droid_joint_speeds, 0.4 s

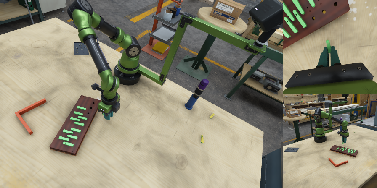R joints 38 51 76 120 -79 72 -45, 330 124 814, 0 0 -100, -100 -8 0, 12. Camera 654 378 1460, -62 -24 -74, -53 83 18

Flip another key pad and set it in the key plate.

[0.48, 0.03, 0.01, -0.11, 0.01, 0.08, -1.11, 0.91]
